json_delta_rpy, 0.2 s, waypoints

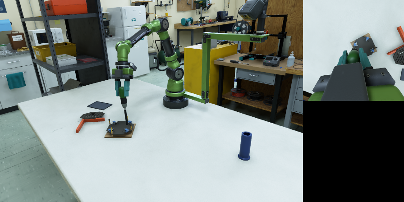R 449 89 224, 26 20 -94, 48 -88 -5, 36. Camera 946 965 590, -56 -73 -38, -77 63 -6

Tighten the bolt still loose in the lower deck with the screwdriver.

{"arm": {"position": {"x": -11.5, "y": 8.4, "z": -7.7}, "rotation": {"roll": -2.8, "pitch": -2.6, "yaw": 2.9}, "grip": 0.00}}
